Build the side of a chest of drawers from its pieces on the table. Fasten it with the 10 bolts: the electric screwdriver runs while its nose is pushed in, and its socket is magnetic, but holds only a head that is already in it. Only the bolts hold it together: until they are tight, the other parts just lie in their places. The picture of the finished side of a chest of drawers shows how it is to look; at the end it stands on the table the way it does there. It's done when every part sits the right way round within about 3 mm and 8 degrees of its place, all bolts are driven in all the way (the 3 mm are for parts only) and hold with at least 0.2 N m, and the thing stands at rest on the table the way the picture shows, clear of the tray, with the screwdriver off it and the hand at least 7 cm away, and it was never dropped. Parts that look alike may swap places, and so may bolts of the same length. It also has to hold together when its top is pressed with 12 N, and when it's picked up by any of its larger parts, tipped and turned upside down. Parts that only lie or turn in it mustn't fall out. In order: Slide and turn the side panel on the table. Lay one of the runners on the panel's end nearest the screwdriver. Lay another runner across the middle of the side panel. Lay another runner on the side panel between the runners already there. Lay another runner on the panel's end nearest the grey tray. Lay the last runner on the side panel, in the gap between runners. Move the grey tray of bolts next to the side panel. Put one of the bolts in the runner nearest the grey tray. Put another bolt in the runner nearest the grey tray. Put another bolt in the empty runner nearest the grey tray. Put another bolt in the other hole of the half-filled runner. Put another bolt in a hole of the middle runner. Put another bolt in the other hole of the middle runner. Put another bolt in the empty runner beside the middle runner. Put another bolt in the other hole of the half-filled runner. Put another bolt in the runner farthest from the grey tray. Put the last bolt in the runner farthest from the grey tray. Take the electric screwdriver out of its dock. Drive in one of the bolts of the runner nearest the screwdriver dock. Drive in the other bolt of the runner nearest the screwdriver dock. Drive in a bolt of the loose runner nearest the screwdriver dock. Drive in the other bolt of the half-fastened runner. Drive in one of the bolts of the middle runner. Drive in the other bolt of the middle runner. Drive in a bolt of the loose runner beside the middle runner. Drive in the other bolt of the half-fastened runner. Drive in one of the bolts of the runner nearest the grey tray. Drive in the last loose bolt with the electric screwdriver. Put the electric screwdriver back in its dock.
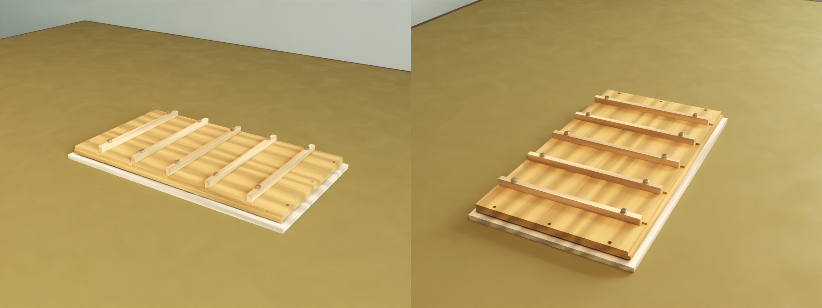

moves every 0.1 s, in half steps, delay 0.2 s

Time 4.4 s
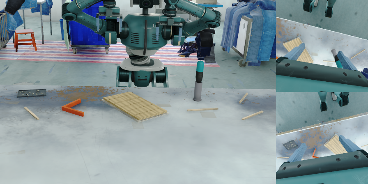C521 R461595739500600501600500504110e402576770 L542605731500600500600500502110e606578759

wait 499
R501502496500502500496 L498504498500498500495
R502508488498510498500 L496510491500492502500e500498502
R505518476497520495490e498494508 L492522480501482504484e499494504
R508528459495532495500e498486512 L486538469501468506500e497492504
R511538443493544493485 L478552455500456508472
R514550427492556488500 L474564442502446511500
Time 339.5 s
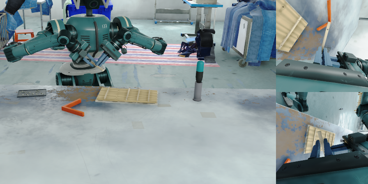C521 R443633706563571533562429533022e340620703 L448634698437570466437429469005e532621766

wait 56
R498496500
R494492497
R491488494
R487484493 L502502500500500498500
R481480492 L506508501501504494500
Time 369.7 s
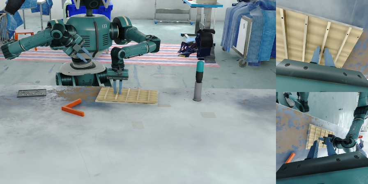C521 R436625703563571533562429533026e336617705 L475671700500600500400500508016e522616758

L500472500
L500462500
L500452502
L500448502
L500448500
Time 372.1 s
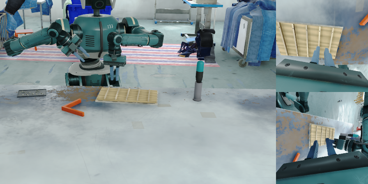C521 R433625705568570521567429522026e335617728 L470652695500600500404500526016e527607741

B509531447
R500500498 B507528452
B506524459
B504519468
L500500500 B503512479
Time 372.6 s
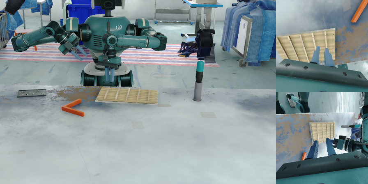C521 R429625708570571507570429508026e338617749 L464652691500600500411500545016e529607725

B501506489
hold
hold
hold
hold
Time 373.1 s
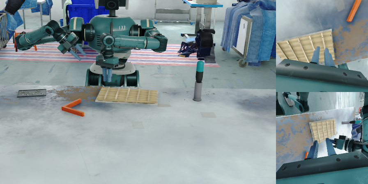C521 R428625709571571503570429504026e339617754 L462652690500600500413500550016e529607722

hold
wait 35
R500500500500500500504
R498502500504504501500 L504496501500498500500
R494502499508508502503 L511490504
R488506498515516505500 L525478509500494500500
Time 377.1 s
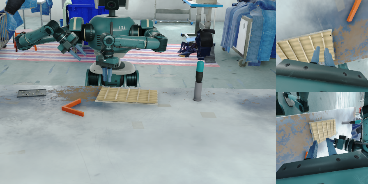C521 R428625708571571504571429501032e339617754 L463651690500600500413500549016e529606722

R480510498525528507506 L538466513500488500500
R474514497533538510500 L550454516500486500500
R468516496540546512506 L561444520500484500500e559456520
R466518496542550512500 L569440523500482500500e564444527
R464520495542552512507 L569438523500480500500e563442534
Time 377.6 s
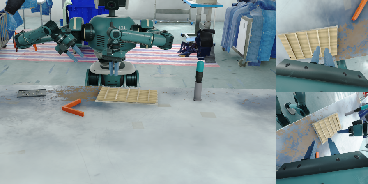C521 R421629707565576503569442457044e337615756 L476639695500600500408500538016e541600725

R464518495542554512500 L567440523500480500500e558448538
R464518495542556514506 L569436523502480500500e555446543
R464518495540556514500 L570438526502480500500e553450545
R464518495538556513506 L571442524500480498500e550454548
R464518495536558513500 L573452524500480498500
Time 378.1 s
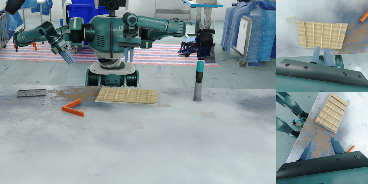C521 R412634706557582502543472414058e335613759 L493624701499600500402499522016e557586736

R466518496534558513507 L576464527500482500500e553484551
R464520495534560513500 L582478530500482500500
R464518495534560513506 L585488533500480500500e558504558
R464518495532560512500 L588496531502480500500
R464518495530562514506 L590500529502480500500
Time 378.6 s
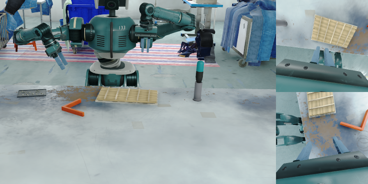C521 R402639706548588501490507401077e334612762 L515615709499600499400499503016e573582751

R464518495528562513500 L586500529500482498500
R465518493526562511506 L580500528500484498500
R462518495524564513500 L569500523500486500500
R464518495524564513507 L553500518500488500500
R464518495522564512500 L534500513500492498500
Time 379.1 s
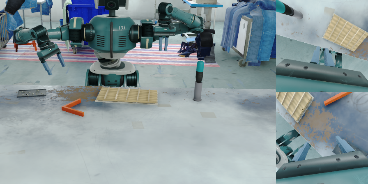C521 R392644705537593500435526429089e332612765 L538615716499600499401499486016e586589767

R464518495522564512506 L515500505
R464518495520566512500e497492507 L506500501
R464516495518566512504
R464516497516566513500
R464518497516566513503
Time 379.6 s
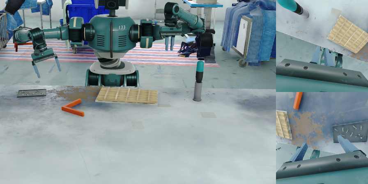C521 R383648704526597499404525487106e332611766 L543615718500600499401500483016e588590770

R464518495514568511500
R464518495512568512500
R464516495510568512500
R464516495508568512500
R464516495508568512500
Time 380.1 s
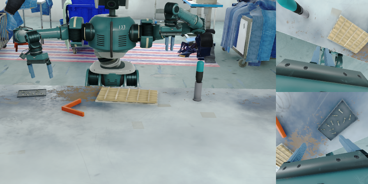C521 R372653702513599499418511556109e331611768 L543615718500600499401500483016e588590770

R464518495506568511500
R466520496504564511500
R468522496504560511500
R476524495502546509500
R482524497501532506500
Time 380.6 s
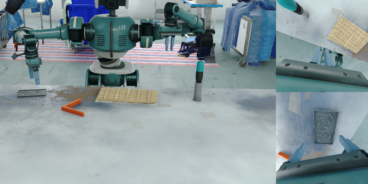C521 R364658701502600499460501592109e331612769 L543615718500600499401500483016e588590770

R490522498501520504500
R496518499500510502500
R500512500
hold
hold
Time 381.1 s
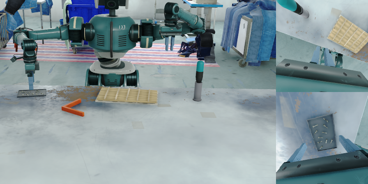C521 R362664700499600500477500597109e331613769 L543615718500600499401500483016e588590770

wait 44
R500502500
R500506502
R497514504
R495524505
R495532505
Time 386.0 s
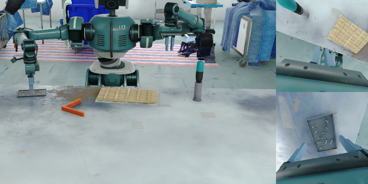C521 R362665701499600500477500597109e331613769 L543615718500600499401500483016e588590770

R497532504
R497530504
R497524504
R498518502
R500510500
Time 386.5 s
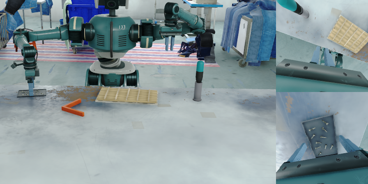C521 R361673702499600500477500597109e330615771 L543615718500600499401500483016e588590770

hold
R502502500
hold
R500500500
hold
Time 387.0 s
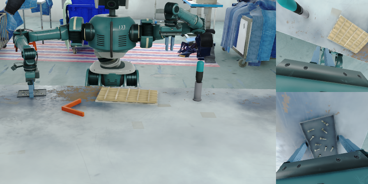C521 R361675702499600500477500597109e330615771 L543615718500600499401500483016e588590770

hold
hold
R500500500500502500471
hold
hold
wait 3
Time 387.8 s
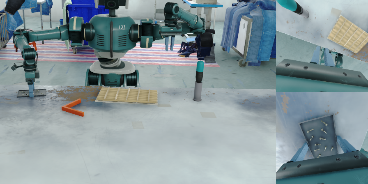C521 R361675702499600500478500597096e330615771 L542615718500600499401500483016e588590770

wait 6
R500498498
R500496498
R500490498
R500484498
R502474498500498500500 L500500500
R506464501500496500500
R512462500500494500500e500486498
R520468502500490500500
R532472502500484500500
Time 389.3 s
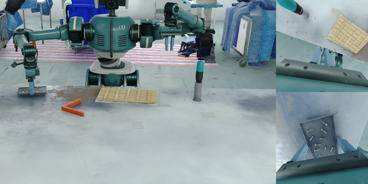C521 R362669702499600500475499597096e330613770 L542615718500600499401500483016e588589770

R542476504500478500500
R552476504498474500500
R562482506500470500500
R570488507500464500500e512500468
R576492508500462500500
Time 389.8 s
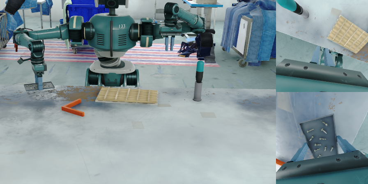C521 R374664703499600500454500589096e332613765 L542615718500600499401500483016e588589770

R578492509500460500500
R578494509500460498500
R578496509500460498500e525500456
R578494509500460500500 Le500500502
R574494508500462500500
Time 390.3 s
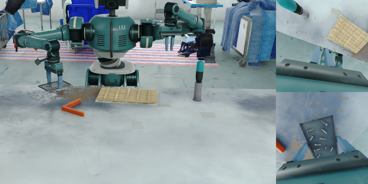C521 R395664706500600500424500565096e338614754 L542615718500600499401500483016e588590770

R570498507500466500500
R564506508500470500500
R556508507498472500500
R544510504500478500500
R532512504500484498500
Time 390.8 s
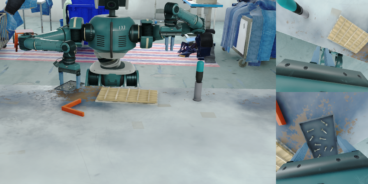C521 R413666708499600499407500537096e347616742 L542615718500600499401500483016e588590770

R522514502500490498500
R514516503500494500500
R506514501500496500500
R502512500
R500506500
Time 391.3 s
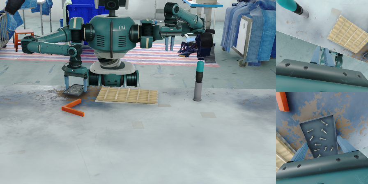C521 R419672709500600500404500528096e351619739 L542615718500600499401500483016e588590770

R500504500
R500500500
hold
R502496502
hold
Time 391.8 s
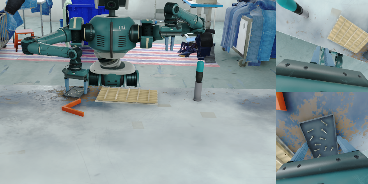C521 R419674708500600499404500528096e351620739 L542615718500600499401500483016e588590770

R500494500
hold
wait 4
R500496500
R500498500
R500500502
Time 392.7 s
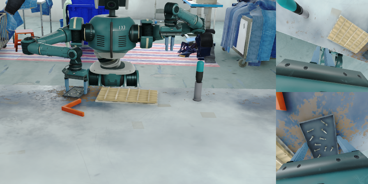C521 R419674708500600499404500528096e351620739 L542615718500600499401500483016e588590770

R502500502
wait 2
R500496500
hold
Re500512502
hold
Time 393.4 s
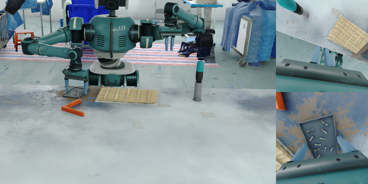C521 R419675709500600499404500528096e351620739 L542615718500600499401500483016e588590770

hold
R500502500500500500514
hold
hold
hold
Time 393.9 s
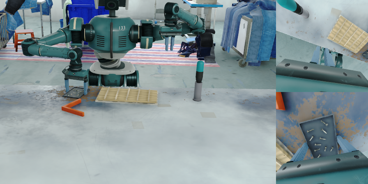C521 R419675708500600499404500528105e351622739 L542615718500600499401500483016e587590770

hold
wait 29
R500496500
R500492500
R500484500
R500480500500504500486
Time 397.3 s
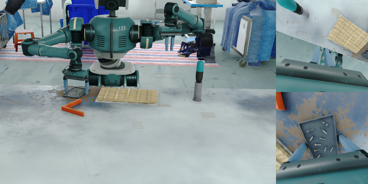C521 R419674709500600499404500528110e351621739 L542615718500600499401500483016e587590770

R502474500500512498500
R504470501503524496461
R504470501505540495500
R506470503505552493460
R507470505507562493460
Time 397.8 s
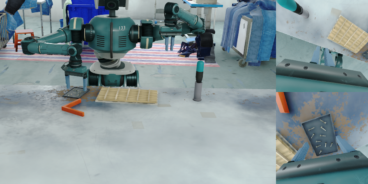C521 R419668709502600501409501541083e351619739 L542615718500600499401500483016e587590770

R509472506509564494460
R508476502509560494460e495488503
R506480501507548495460
R504486503505534497500
R504494503502520498500
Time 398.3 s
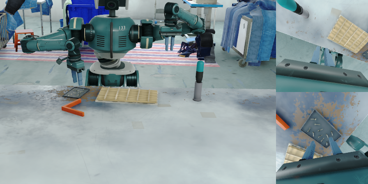C521 R422660710510599505448501586033e349617740 L542615718500600499401500483016e588590770

R502496500502508498500
hold
hold
R500502500
hold
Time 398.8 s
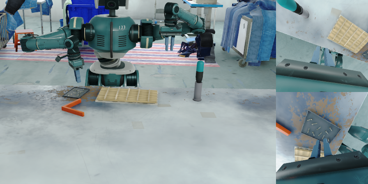C521 R422658710512599506456500590011e349617740 L542615718500600499401500483016e588590770

hold
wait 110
R502502502501500496500
R505504507504498491500
R511508514512496480500
R520514524519494465500
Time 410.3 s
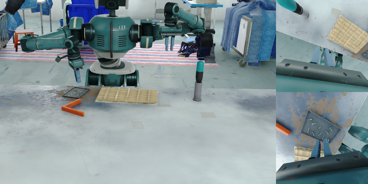C521 R423659710514599507456500590011e348617741 L542615718500600499401500483016e588590770

R523522531523494455500
R522526533523494454500
R519528528520494459500
R513528519513496472500
R506526509507498485500
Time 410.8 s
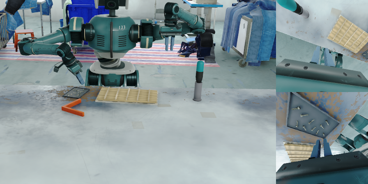C521 R427664717546585526451500587011e343626750 L542615718500600499401500483016e588590770

R503520505503500494500
R500512502
hold
hold
hold
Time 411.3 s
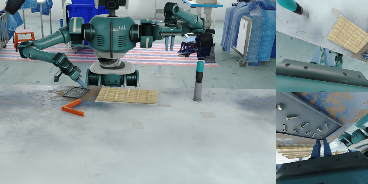C521 R429669719554578531450501586011e342628752 L542615718500600499401500483016e588590770

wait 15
R500502500
R502504500502502500500
R502508500
R500510500
R500510500
R500510500
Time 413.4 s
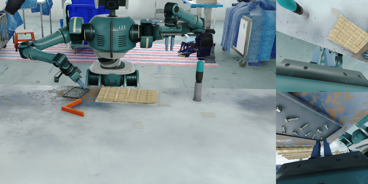C521 R429671719554578531450500587011e342629752 L542615718500600499401500483016e588590770

R500508500
R500506502
hold
R500504500500500500500
hold
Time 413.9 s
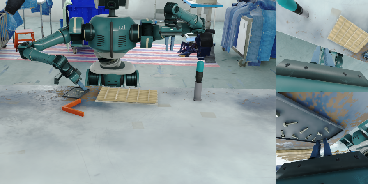C521 R429672719554578531451500587011e342629752 L542615718500600499401500483016e588590770

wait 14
R500504500500500500489
hold
hold
R500504502
hold
hold
hold
hold
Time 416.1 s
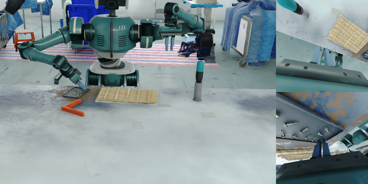C521 R429672719555578531451500587006e342629752 L542615718500600499401500483016e588590770

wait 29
R500502502 L498500500
R500498502 L490504498499504504500
R500494502 L480512496499512506503
R500486500496496499500 L463522493500524510503
R502480500491490496500 L443530489499536516492
R506476499483482491500 L427540488496544522500
R511472498474474485500 L417546488495550524493
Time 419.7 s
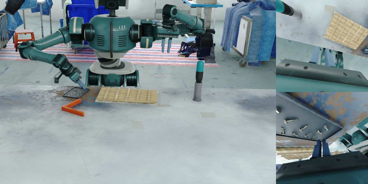C521 R429670720554579530447504585006e342629752 L534620716492600499400492501017e587591767

R515470499465464481500 L411548487493554525500
R515472499459456480500 L409546485489554526500e486514469
R516474501455454481500 L409546485487552526500
R518474499453454481500 L411546485485552526497
R521478498453452481500 L412544483483552527500
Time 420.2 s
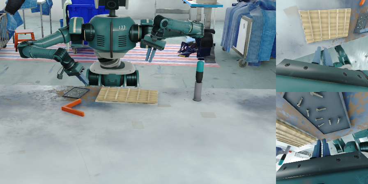C521 R432662720558578523426539554006e342628752 L510632713469595501417473549010e583595758

R525484499455452481500 L412542483479550526495
R529490499452452483500 L410544483476550528500
R529496499452454485500 L411544485474548528500
R531500498452454485500 L414544483472546527500e470536464
R533500498452454487500 L414542483470544527500
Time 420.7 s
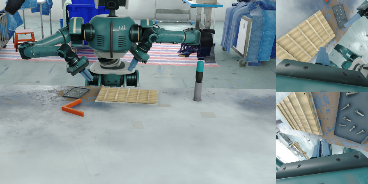C521 R439659719562577515423564494006e344630751 L486645708448585504458471586000e576605747

R533500500449454488500 L414544483468542527500
R533500500449456488500 L417544484468540527500
R535500500447454488500 L427542486471534523500
R533500500449454490500e511506486 L445540488478526518500
R532500502449454492500 L463538491485516513500e480534490
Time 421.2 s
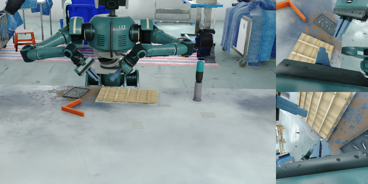C521 R449659719567574506451551429006e347634748 L461658704430571506503494600000e566618738

R531502500448456494500 L480532496491508506500
R528506501452460495500 L492526498495504503500
R524510503458464496500 L498524500
R518514499468472496500 L500516498
R512520500478482498500 L500510500
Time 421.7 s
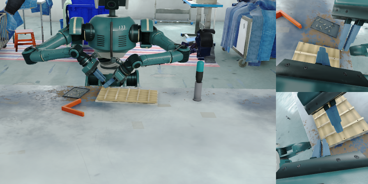C521 R456660719569572500483516403006e351636745 L457665702426567507509500600000e562625737

R506522499488492500500 L500506500
R502520500496498499500
R500514500
R500508498500500500500
R500504500
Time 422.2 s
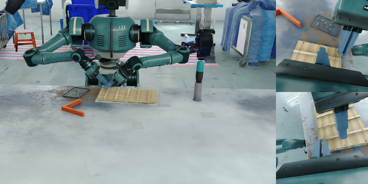C521 R458666719570571498492506400006e351639746 L457667702426567506509500600000e562625737

R500502500
hold
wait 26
L505500497
L508500491498500500500
L510502490498498500500
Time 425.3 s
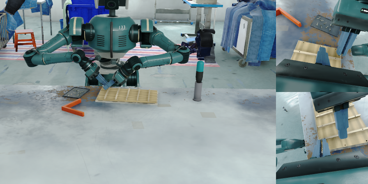C521 R458666719570571499492506400006e351639746 L458667702426568506509501600000e562625737

L510502492
hold
L502500498
hold
hold
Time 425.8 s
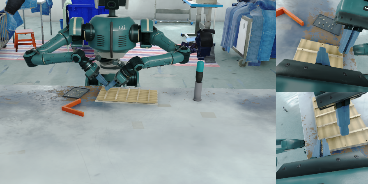C521 R458666719570571499492506400006e351639746 L460667700427568505508501600000e563625738

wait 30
L500502500
L500504500
L498506500
L498506500
L500508500
L502510500
L500510500
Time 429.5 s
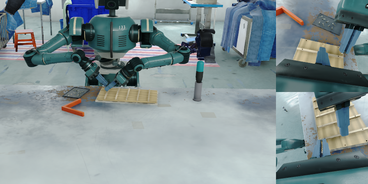C521 R458666719570571499492506400006e351639746 L459668700427568505508501600000e563626738

L500508500
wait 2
L502508500
hold
R500500500
hold
Le497532506
hold
